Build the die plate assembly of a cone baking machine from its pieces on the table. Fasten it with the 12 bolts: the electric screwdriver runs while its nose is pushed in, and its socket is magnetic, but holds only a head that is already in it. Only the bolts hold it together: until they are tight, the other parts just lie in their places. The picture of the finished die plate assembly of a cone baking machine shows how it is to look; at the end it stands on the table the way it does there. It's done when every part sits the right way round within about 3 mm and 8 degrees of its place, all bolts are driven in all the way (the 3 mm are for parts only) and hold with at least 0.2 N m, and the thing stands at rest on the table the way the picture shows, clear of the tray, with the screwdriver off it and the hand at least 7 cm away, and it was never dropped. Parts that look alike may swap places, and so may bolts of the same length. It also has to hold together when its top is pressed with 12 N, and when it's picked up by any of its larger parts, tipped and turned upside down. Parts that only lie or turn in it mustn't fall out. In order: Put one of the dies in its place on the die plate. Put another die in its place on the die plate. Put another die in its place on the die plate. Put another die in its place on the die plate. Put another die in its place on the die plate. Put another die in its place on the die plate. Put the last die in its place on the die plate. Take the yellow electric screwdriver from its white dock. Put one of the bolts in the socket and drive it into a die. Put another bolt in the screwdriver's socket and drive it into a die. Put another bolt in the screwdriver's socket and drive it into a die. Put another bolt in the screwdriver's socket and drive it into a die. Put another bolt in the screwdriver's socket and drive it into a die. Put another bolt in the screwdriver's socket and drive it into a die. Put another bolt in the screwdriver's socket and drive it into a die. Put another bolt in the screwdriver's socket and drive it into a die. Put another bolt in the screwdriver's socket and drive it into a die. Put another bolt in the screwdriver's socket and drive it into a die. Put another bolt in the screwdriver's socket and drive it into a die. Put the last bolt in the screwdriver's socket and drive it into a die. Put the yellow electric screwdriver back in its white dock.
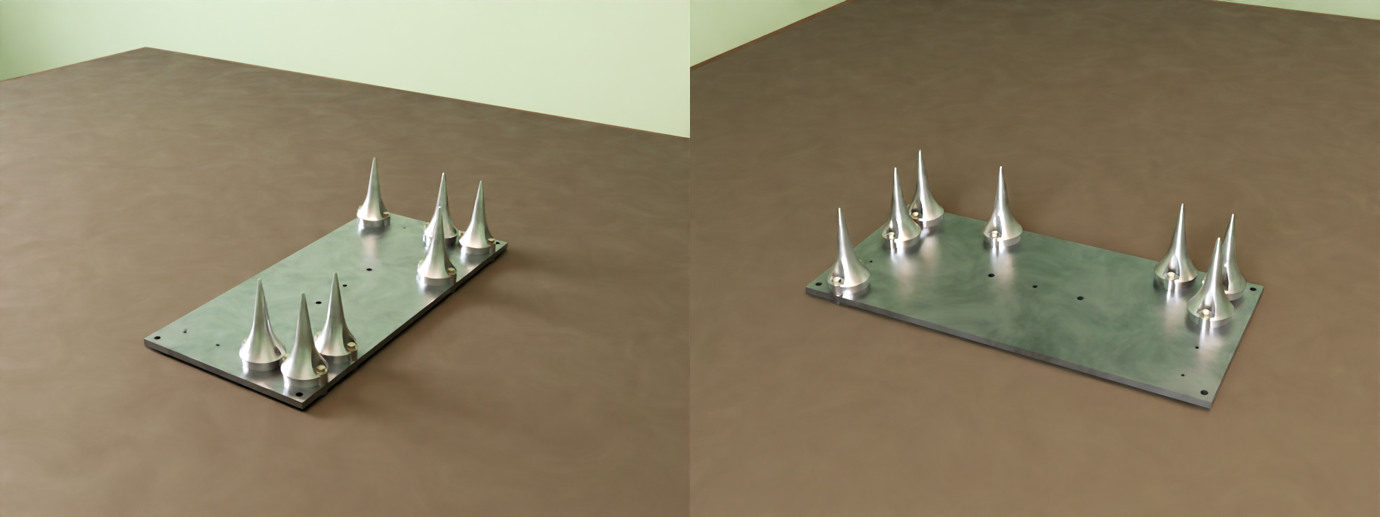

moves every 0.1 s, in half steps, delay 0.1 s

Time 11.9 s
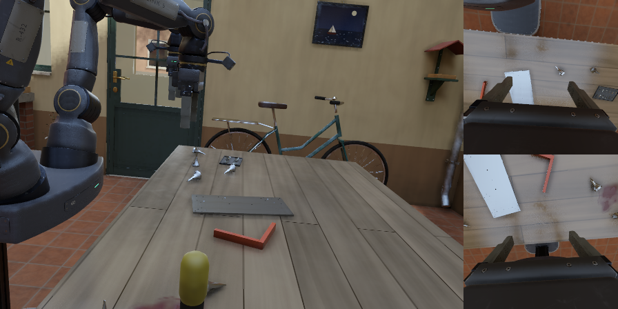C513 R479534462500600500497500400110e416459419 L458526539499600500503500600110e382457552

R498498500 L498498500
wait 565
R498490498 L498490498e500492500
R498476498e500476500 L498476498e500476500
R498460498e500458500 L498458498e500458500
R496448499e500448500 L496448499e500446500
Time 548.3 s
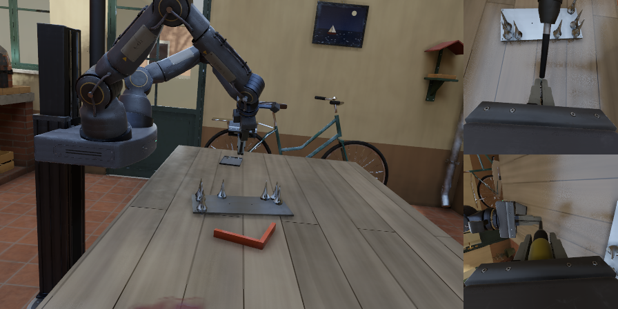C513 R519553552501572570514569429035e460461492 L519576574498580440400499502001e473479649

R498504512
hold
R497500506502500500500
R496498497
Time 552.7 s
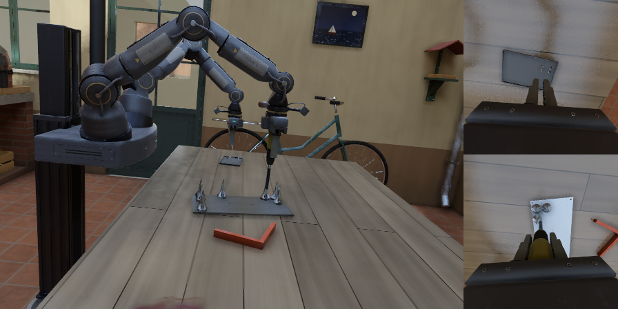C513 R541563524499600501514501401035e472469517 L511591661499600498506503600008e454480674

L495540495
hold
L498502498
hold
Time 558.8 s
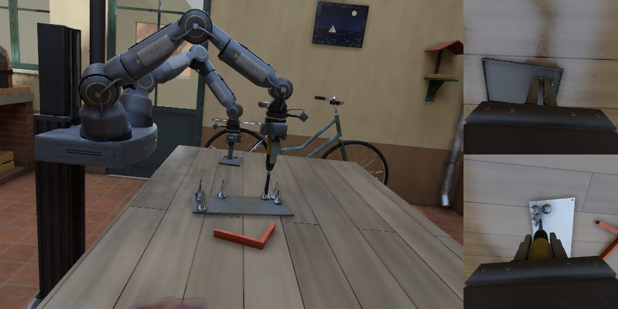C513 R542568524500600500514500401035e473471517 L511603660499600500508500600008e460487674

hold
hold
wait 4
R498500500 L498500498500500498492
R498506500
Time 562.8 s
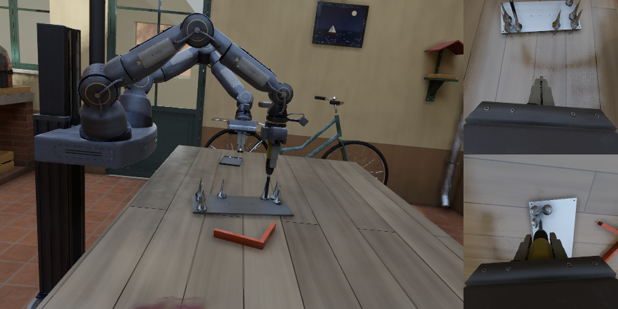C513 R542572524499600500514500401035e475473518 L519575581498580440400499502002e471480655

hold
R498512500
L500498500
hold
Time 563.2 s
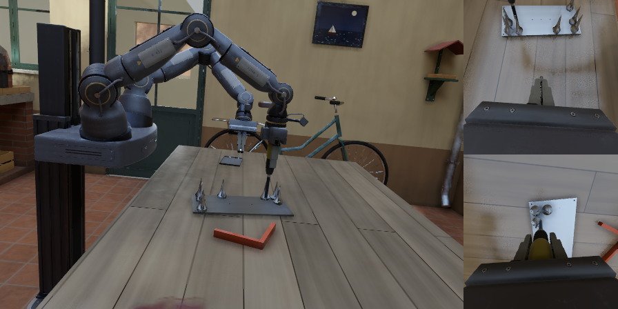C513 R542572524499600500514500401035e475473518 L519575580498579439400499502002e471481655

hold
hold
hold
hold
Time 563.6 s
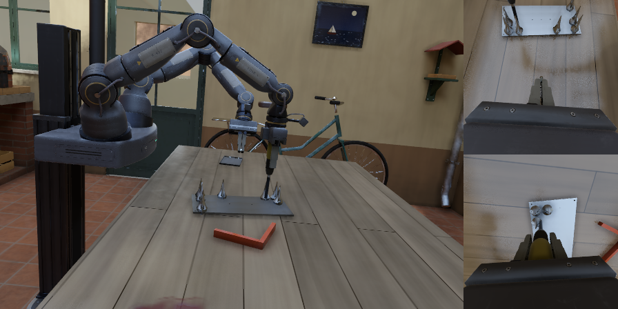C513 R542572524499600500514500401035e475473518 L519575580498579439400499502002e471481655

hold
hold
hold
hold
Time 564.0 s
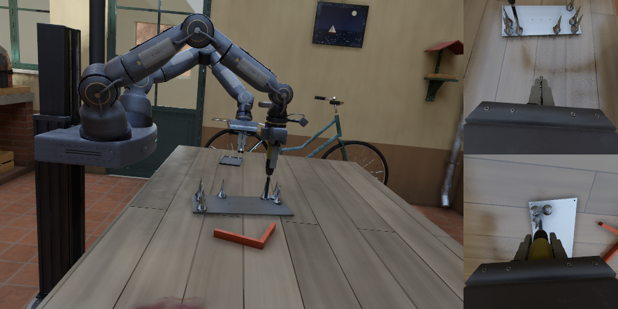C513 R542572524499600500514500401035e475473518 L519575580498579439400499502002e471481655

hold
hold
hold
hold
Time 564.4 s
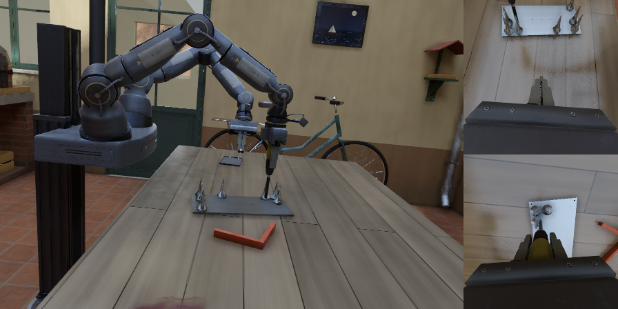C513 R542572524499600500514500401035e475473518 L519575580498579439400499502002e471481655

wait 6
R498500500
R498478500
R498448498
R499414494504502499500
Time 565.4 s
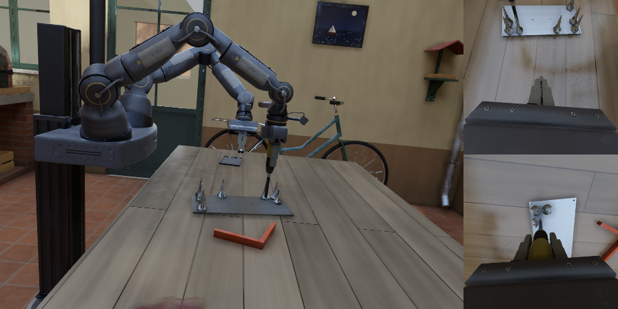C513 R542568524499600500514500401035e473471517 L519575580498579439400499502002e471481655

R497394493510500500500
R490396496520500499500
R481408505531500499500
R466432525541500499500
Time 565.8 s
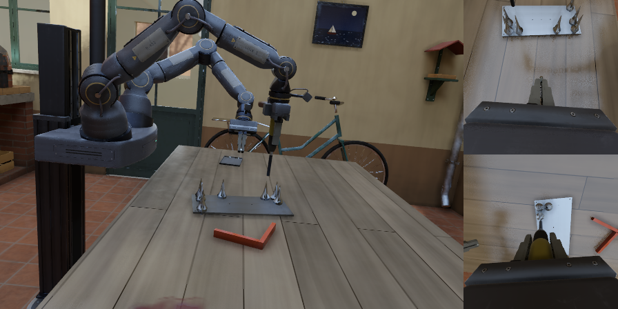C513 R541548523500599513514513402035e466463510 L519575580498579439400499502002e471481655

R453460541547500500500
R443482549549500500500
R443490549549500500500
R444496556549500500500
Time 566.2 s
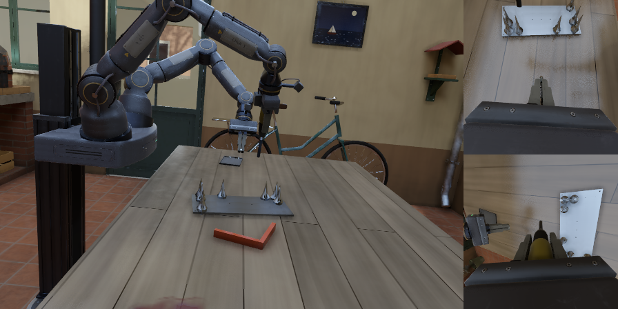C513 R530542533500589545514545412035e459457498 L519575580498579439400499502002e471481655

R449498563547500500500
R452504569538500500500
R460508568529500499500
R474516561516500499500
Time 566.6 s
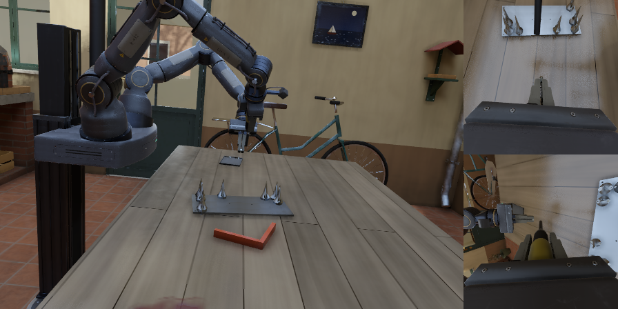C513 R521543546501573568514567428035e456457491 L519575580498579439400499502002e471481655

R489518543
R494512523502500500500
hold
hold
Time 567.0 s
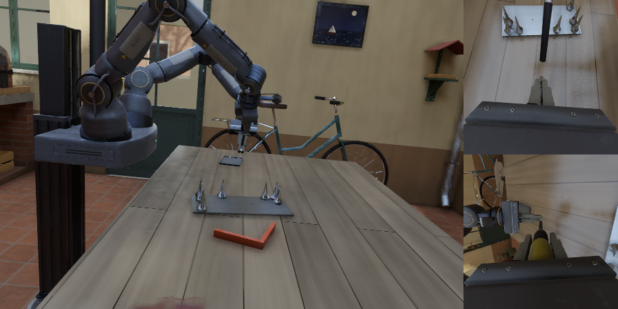C513 R519546552501571570514569429035e458458492 L519575580498579439400499502002e471481655

hold
hold
hold
R498498500
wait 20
R498498500
R497506508
R497516518
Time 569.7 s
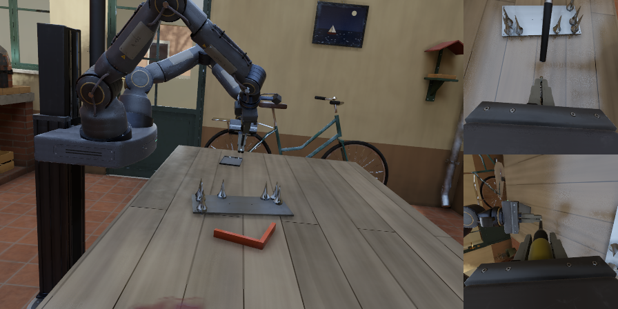C513 R520546552501571570514569429035e458459492 L519575580498579439400499502002e471481655

R496520522502500500500
R497516518
R498510512
R498508510
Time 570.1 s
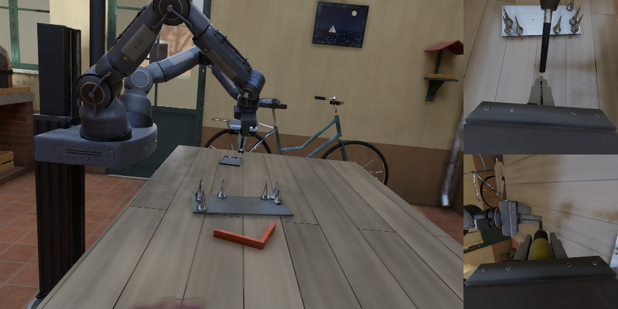C513 R519550556501571571514570430035e460461493 L519575580498579439400499502002e471481655

R499506508
R498506510
R498506512
R496508513 L496496497
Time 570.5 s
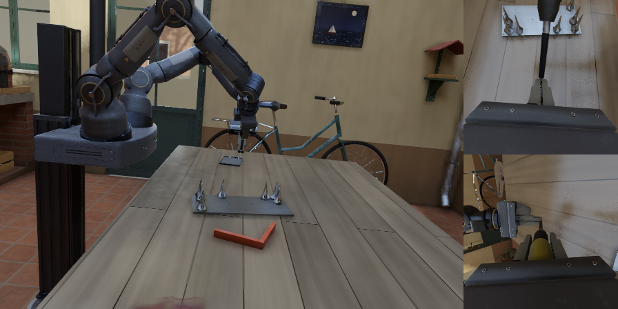C513 R519552558501571571514570430035e462461494 L519576581498580439400499502002e471481655

R496506512
R496504510
R496502510 L497492491498500500500
R494500509
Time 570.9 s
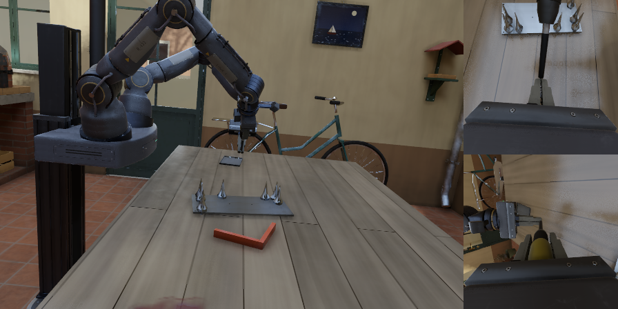C513 R519553559501571570514570430035e462462494 L519576581498580440400499502002e471480654

R495496503
R495494493
R497496493
hold
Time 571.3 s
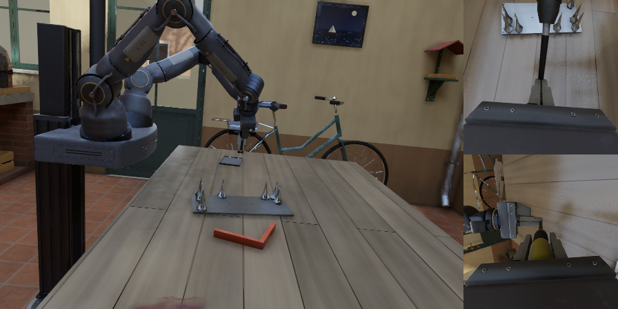C513 R519552559501571571514570430035e461461494 L519575580498580440400499502001e471480654

hold
hold
L498496498
hold
hold
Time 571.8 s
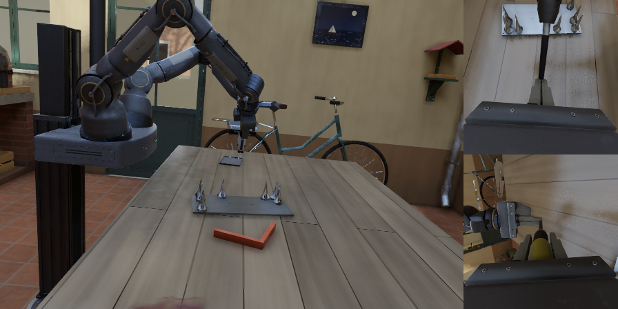C513 R519552558501571571514570430035e462461494 L519575580498580440400499502001e471480654

hold
hold
R496498497
R497494493
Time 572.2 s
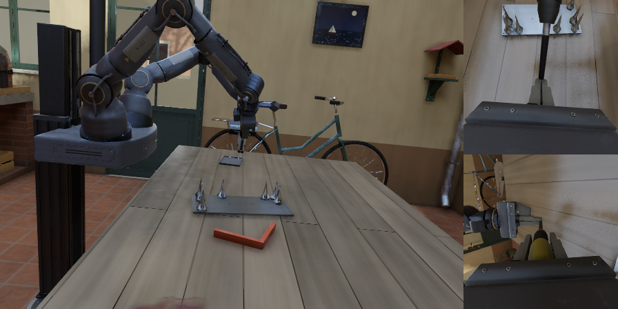C513 R519552558501571571514570430035e461461493 L519575580498580440400499502001e471480654

R498492489
R497492491
R498496498
R497502506
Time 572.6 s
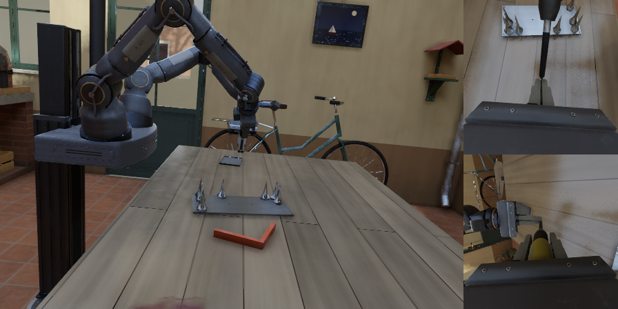C513 R519551557501571571514570430035e461461493 L519575580498579439400499502001e471480654

R498508510
R498510512
R496508512
R496504510
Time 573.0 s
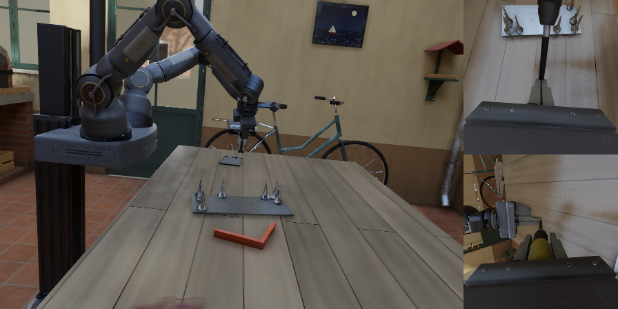C513 R519553559501570571514570430035e462462494 L519576581498580440400499502001e471480654

R494500509
hold
R497498506
R498496498
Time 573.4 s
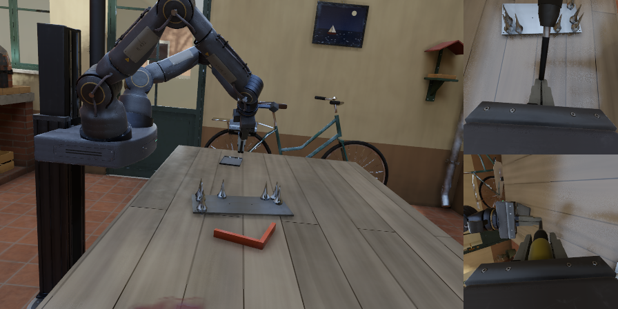C513 R519553559502571570514570430035e462462494 L519576581498580440400499502001e471480654

R497494493
hold
hold
hold
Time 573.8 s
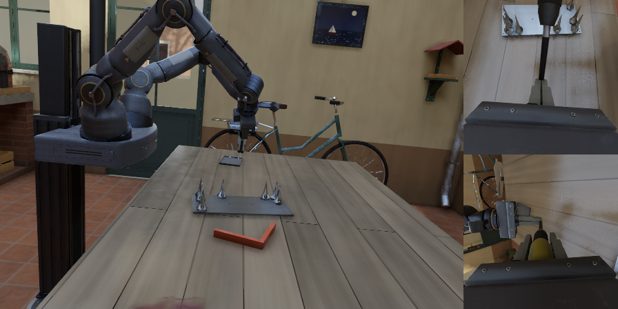C513 R519553559501571571514570430035e462462493 L519575580498580439400499502001e471480654

hold
R498498500
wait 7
L498498500500500500514
L498500498500500500507
hold
hold
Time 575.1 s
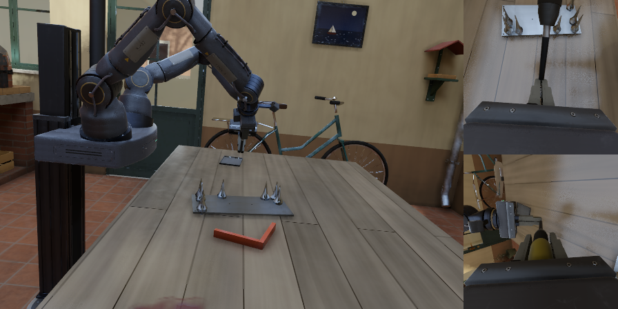C513 R519553558501571571514570430035e462462494 L519575580498580439400499502002e471480654

L498498500
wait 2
R500488490498500500500 L498486510
R500474474496500499500 L498470526
R509462457488500498500 L497462552504494503500
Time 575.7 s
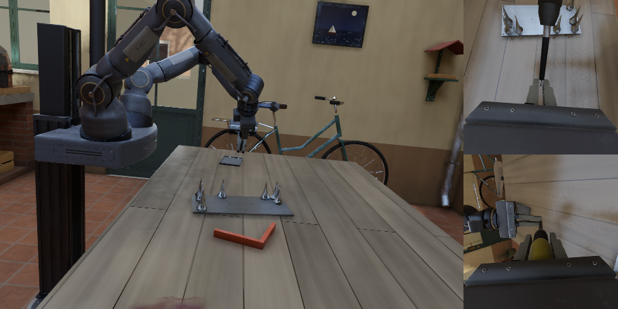C513 R519551557501571570514569429035e460460493 L519574581498579439400499502007e470479655

R521458445478500500500 L495466580509484510500
R536462441465498500500 L496482601515474517500
R546468443457500501500 L498500611519466521500
R552474446451500500500 L501508618522458526500e479480503
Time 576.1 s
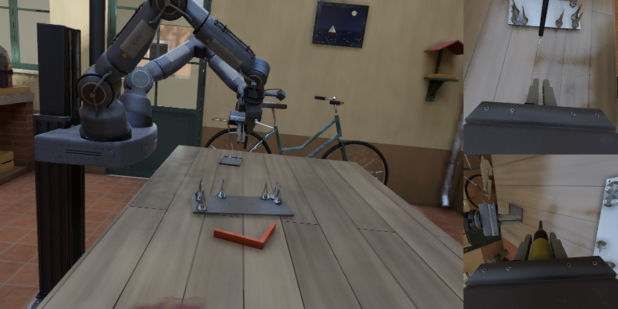C513 R525544546500583555515555418035e458456499 L519569599499584446401491488007e462471658

R548478455449500502500 L501508618524454526500
R548484455447500499500 L501508620528448527500
R546490453447500499500 L499510619530444525500
R537520458456500499500 L498512613531440521500
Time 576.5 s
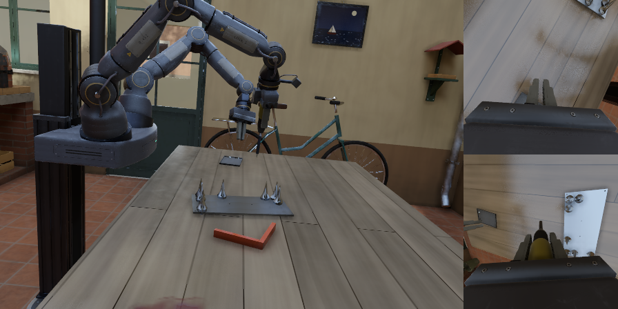C513 R535540536500598522515522404035e462458512 L519571624498592461415478452007e459467656

R527556470465500500500 L498512609531440519500
R513584482478500500500 L498512609530440515500e506494487
R503592492 L496512609528440513500
R499580496 L495528605527442508500
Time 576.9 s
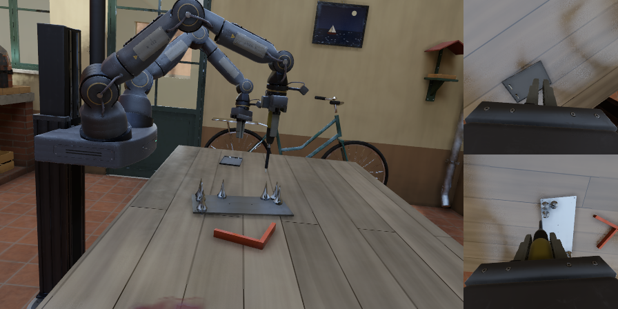C513 R541552531499600501515501401035e469465519 L519573647499598481446483417007e460465654

R499558496 L496552586525448506500
R501532496 L496576560522458504500
R498512498 L495590532518466501500
L494586511512476500500e542548491
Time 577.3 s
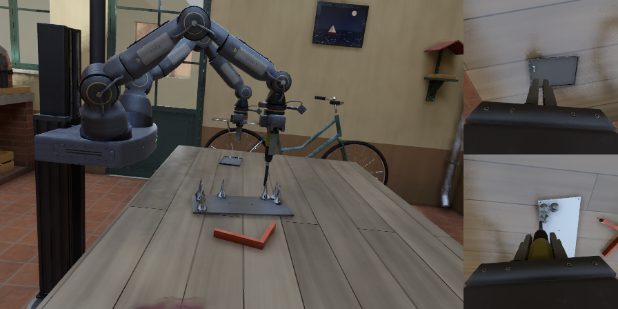C513 R541564530500600500515501401035e472469519 L518585663498600496479496402007e467471651

L498568502506488499500
L500538500502496498500
L498516498
hold
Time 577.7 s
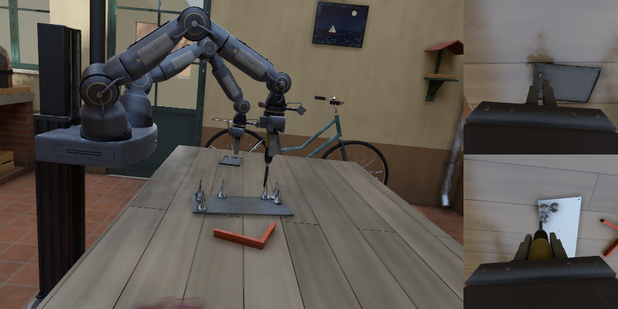C513 R541564530500600501515501401035e472469519 L518598664499600500488500401007e472477651

hold
hold
hold
hold
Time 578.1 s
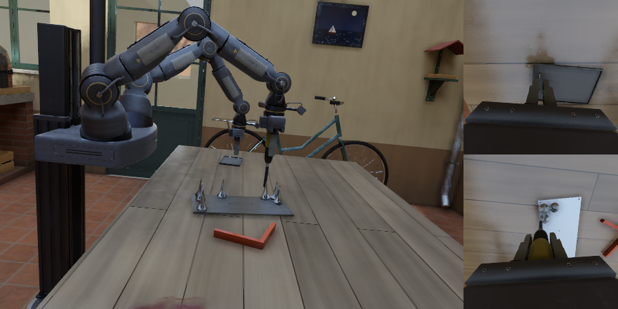C513 R541564530500600501515501401035e472469519 L518598664499600500487500401007e471477651

hold
hold
hold
hold
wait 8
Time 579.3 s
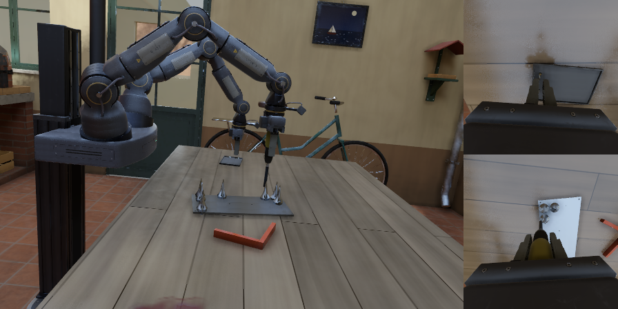C513 R541564530500600501515501401035e472469519 L518598664499600500487500401007e471477651

hold
hold
hold
hold
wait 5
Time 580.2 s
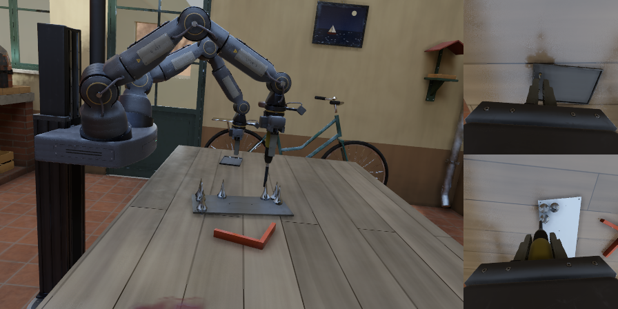C513 R541564530500600501515501401035e472469519 L518598664499600500487500401007e471477651

hold
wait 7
R498498498 L498500500
R500504498 L498506500
R500512498 L498512502500500498500
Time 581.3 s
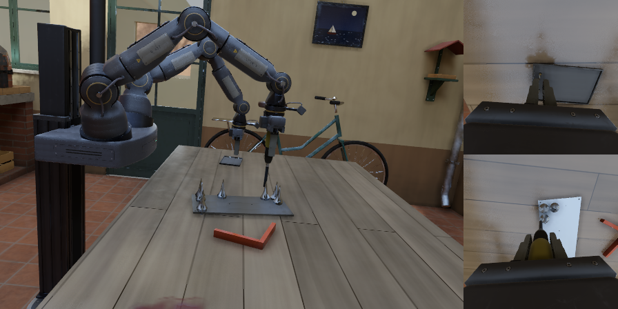C513 R541564530500600501515501401035e472469519 L518598664499600500487500401007e472478651

R498512500e506510511 L496514499
R498508500 L496514499
R498502500 L498510500
R498502498
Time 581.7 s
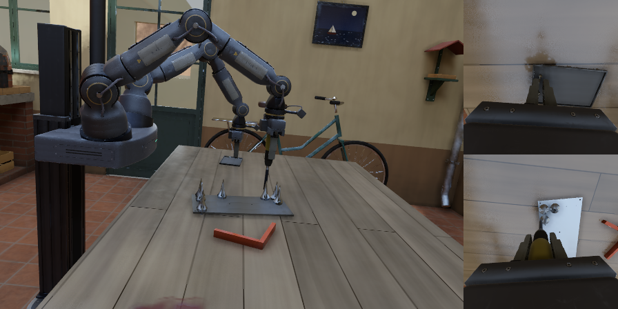C513 R541567530500600501515501401035e473470520 L518601664500600500487500401007e473480651

L498502500
R498500500 L498502500
R498500500 L498502500
L498502498
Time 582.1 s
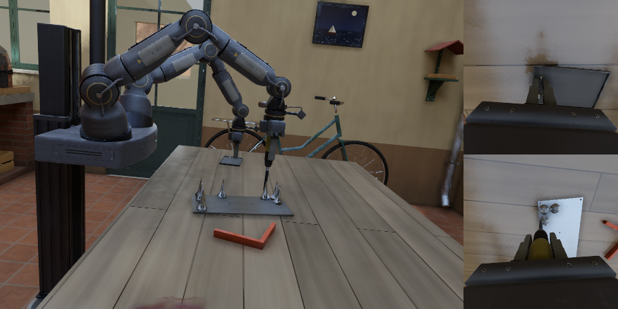C513 R541567530499600500515501401035e473471520 L518602665500600500487500401007e473480651

R498500498 L498504498
R498502498 L501506496
hold
hold
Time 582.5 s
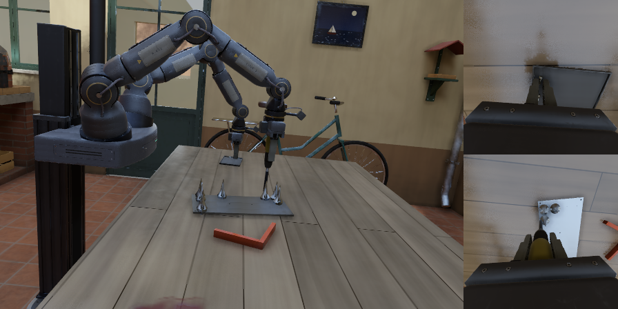C513 R541568530499600501515501401035e473471520 L518603664500600501487500401007e473481651

hold
hold
hold
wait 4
R498498498
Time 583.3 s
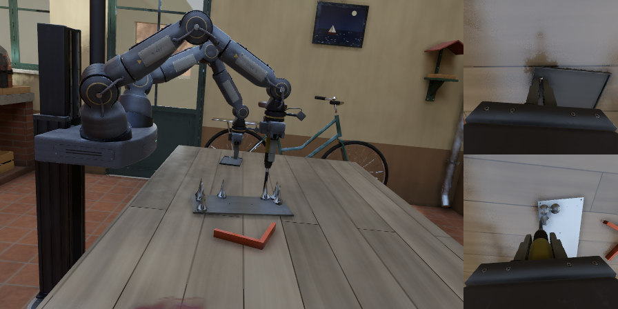C513 R541568530499600501515501401035e473471520 L518603664500600500487500401007e473481651

R498504498
R496512499 L496500499500500500493
R496514499
R498512500
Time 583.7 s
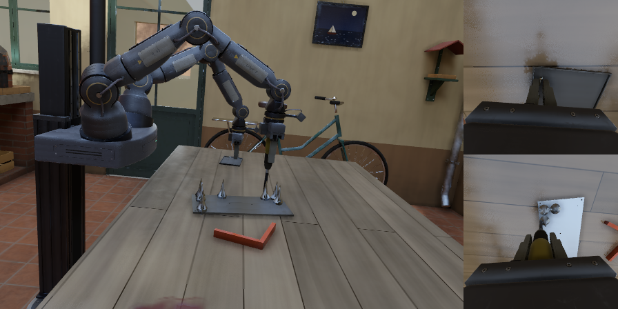C513 R541570530500600501515501401035e474471520 L518603664500600500487500401007e473481651

R498512500 L498500500
R498510500
hold
R496508497
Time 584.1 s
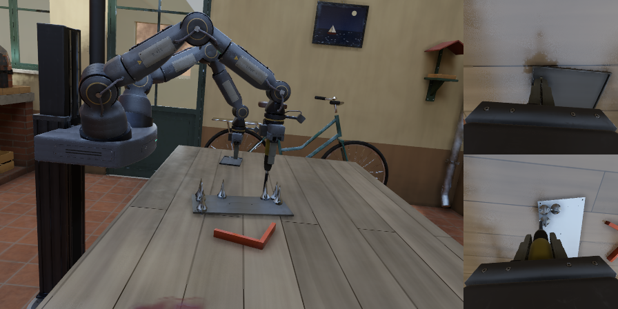C513 R541570530499600501515501401035e474472520 L518603664500600500487500401002e473481651

R498508498
R498510498
hold
R496510499498500498500
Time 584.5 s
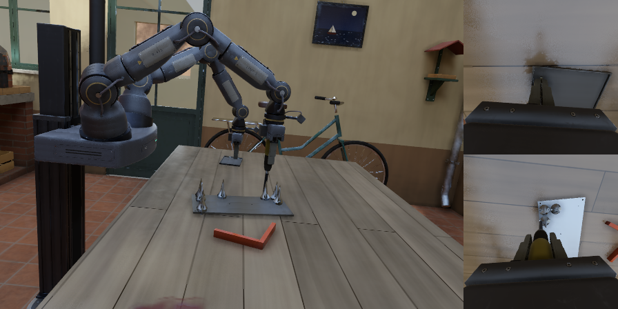C513 R541571530499600501515501401035e474472520 L518603664500600500487500401002e473481651

hold
hold
hold
R498510498 L498496500
